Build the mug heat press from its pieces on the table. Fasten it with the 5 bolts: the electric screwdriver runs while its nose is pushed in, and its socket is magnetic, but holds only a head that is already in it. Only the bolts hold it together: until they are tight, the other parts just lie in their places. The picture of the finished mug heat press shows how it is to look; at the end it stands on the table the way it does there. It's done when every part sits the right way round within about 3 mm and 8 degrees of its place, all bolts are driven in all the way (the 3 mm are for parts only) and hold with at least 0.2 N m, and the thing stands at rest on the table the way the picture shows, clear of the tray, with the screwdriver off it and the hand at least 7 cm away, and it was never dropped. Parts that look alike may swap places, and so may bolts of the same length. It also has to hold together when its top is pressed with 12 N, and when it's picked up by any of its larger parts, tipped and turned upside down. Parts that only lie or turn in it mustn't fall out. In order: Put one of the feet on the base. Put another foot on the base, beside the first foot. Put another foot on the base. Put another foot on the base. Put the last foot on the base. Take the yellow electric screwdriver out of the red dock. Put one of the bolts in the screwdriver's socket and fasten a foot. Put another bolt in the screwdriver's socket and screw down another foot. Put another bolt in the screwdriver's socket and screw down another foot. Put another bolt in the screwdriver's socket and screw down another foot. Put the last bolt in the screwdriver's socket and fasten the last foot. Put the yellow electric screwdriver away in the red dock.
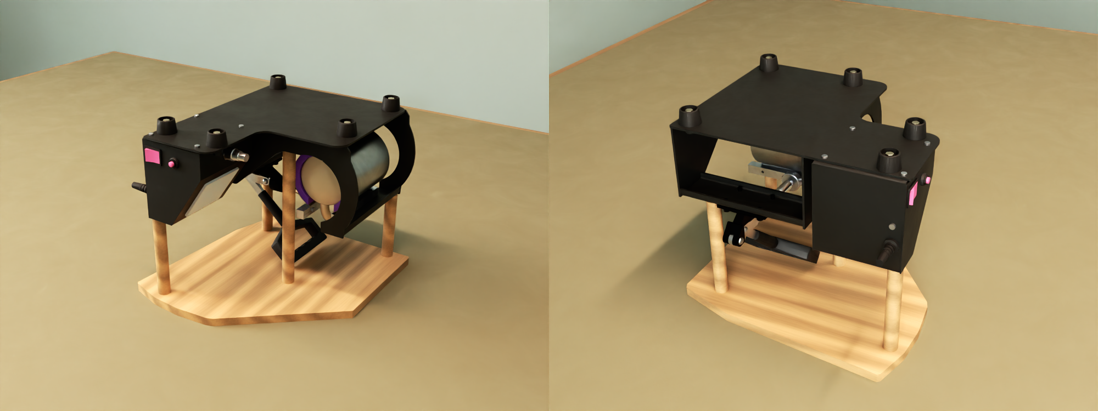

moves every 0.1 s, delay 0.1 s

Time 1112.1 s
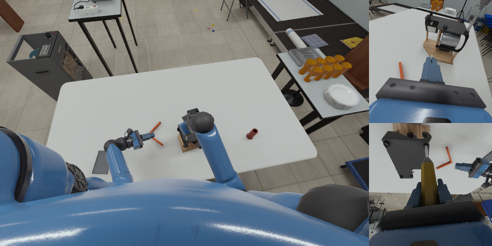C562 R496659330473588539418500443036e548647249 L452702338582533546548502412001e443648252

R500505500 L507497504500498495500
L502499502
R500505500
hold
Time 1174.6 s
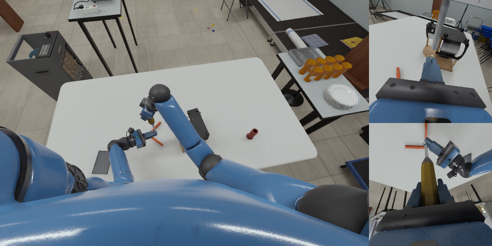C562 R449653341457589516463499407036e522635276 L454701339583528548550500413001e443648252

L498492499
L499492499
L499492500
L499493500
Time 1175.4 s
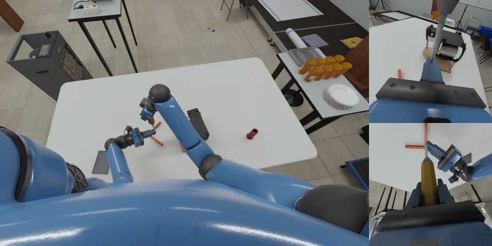C562 R449653341457589516463499407036e522635276 L453696339584528547549500413001e444648251

L500498500500503500500
L500498500500504500500
L501498499501504500500
L501498499501503500500
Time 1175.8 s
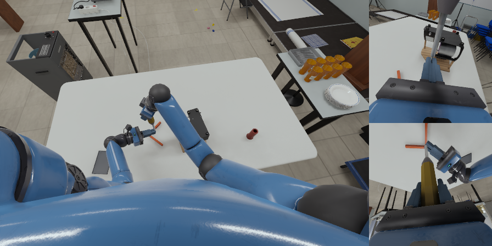C562 R449653341457589516463499407036e522635276 L453696339586528542544500410001e442647253

L500498500500502499500
L500499500500502500500
hold
L500499500500501500500
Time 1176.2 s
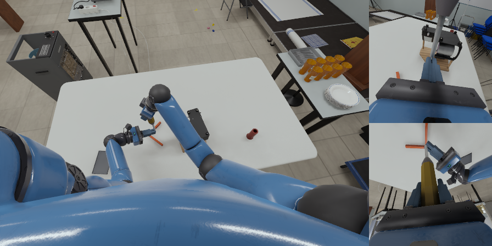C562 R449653341457589517463500407036e522635276 L454696339587528540541501409001e442647254

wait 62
L500500500500500500515
L500500500500500500512
hold
hold
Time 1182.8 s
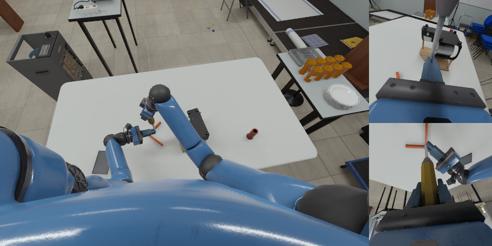C562 R449653341457589517463500407036e522635276 L453696339588528539540501409001e441647255

hold
hold
R501497500 L499500498
R503495500501501500500 L497500497
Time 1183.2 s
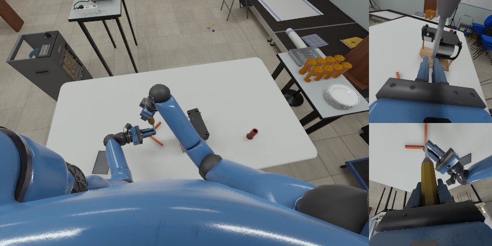C562 R449653341457589516463499407036e522635276 L453696339588528539541501409013e441647255

R508493500501503500500 L494502496
R517492499500505500500 L492503496
R526491499500507500500 L492503496
R536492500500510500500 L493503496
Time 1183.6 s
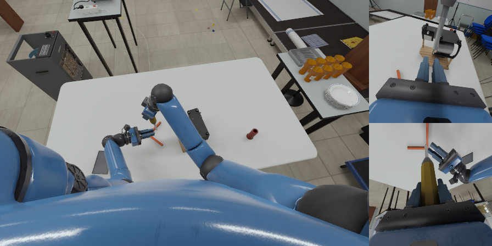C562 R454651341458589519458500409036e525637275 L451697338588528539541501409013e441647256

R544493500500513500500 L495502497
R549493500500514500500 L498500499
R552494500500515500500
R553496501500517500500
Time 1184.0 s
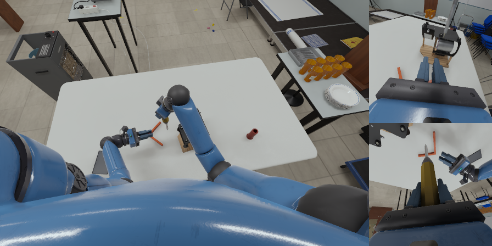C562 R474648342462588527441500419036e534641269 L449698337588528539541501409013e440647256

R553497500500517499500
R553498499500517499500
R553499499500517500500
R553499500500518500500
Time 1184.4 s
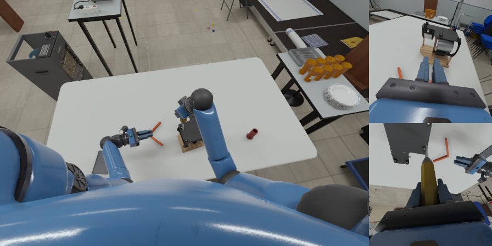C562 R497647342470589536423500437036e543644263 L449698337588528539540500409013e440647256

R551500499500518500500
R548503498500517499500
R542504497500515499500
R533504498500512499500
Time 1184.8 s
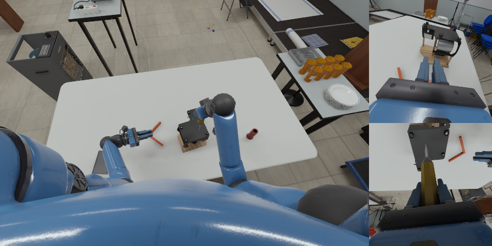C562 R518648342480589542409500458036e548646256 L448697337588528539540500409013e440647256

R523505499500508500500
R512505499500504500500
R505503500500502500500
hold
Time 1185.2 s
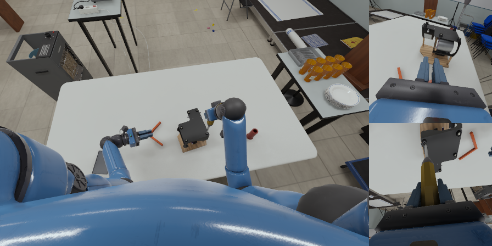C562 R527651341485588544405500468036e550647253 L448697337588528539540500409013e440647256

hold
hold
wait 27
R501501500
R501503500
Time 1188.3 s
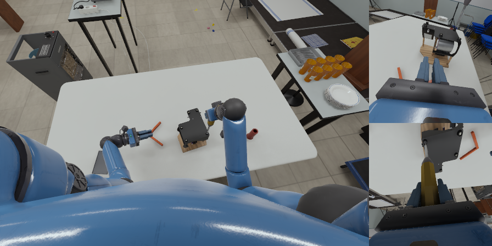C562 R527651342485588544405500468036e550647253 L449697337588528539540500409013e440647256

R501504499
R501504499
R500504499
R500503499
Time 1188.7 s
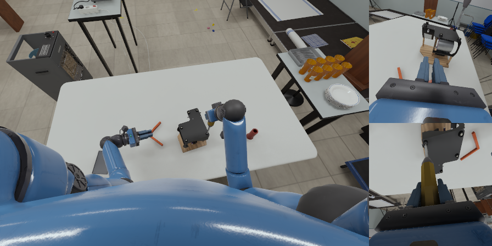C562 R528653342485588544405500468036e550647251 L449697337588528539540500409013e440647256

R500502500
R500502500
R500503499
R500502499
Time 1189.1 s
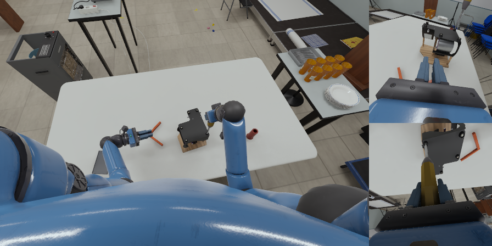C562 R528655342485589544405499468036e550647250 L449698337588528539540500409013e440647256

R500501500
R500501500
R500501500
R500501499
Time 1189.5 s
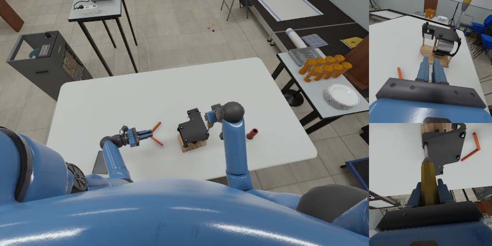C562 R528656342485589544405499468036e550647250 L449697337588528539540500409013e440647256

hold
R500499499500500499500
hold
hold
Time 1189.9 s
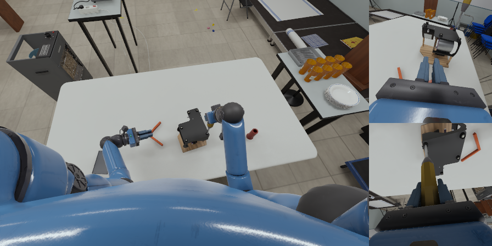C562 R527657342485589544405500468036e550647249 L449697337588528539540500409013e440647256

hold
hold
hold
R501501499
R501503499
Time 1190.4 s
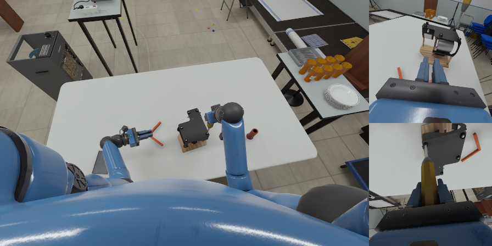C562 R528657342485588544405500468036e551647249 L449697337588528539540500409013e440647256

R501504499
R500504500
L500500500
R501504500
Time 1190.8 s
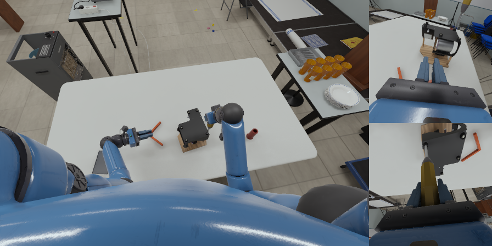C562 R528657342485588544405500468036e551647249 L449698337588528539540501409013e440647257

hold
hold
hold
hold
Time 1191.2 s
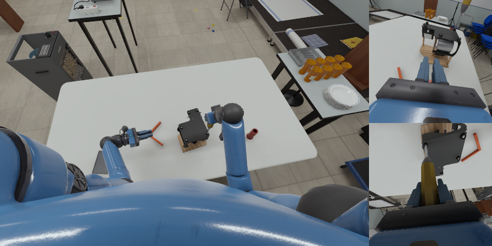C562 R528658342485588544405500468036e551647249 L449698337588528539540501409013e440647256

hold
R500504500
hold
R501504500
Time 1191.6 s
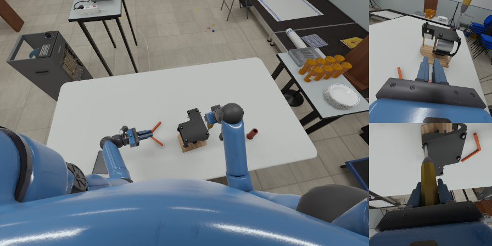C562 R528658342485588544405500468036e551647249 L449698337588528539540501409013e440647256

R501504500
hold
R500505500
hold
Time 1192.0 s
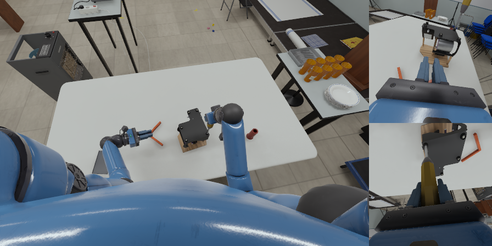C562 R528658342485588544405500468036e551647249 L449698337588528539540501409013e440647257

hold
R501504500
hold
R501504500
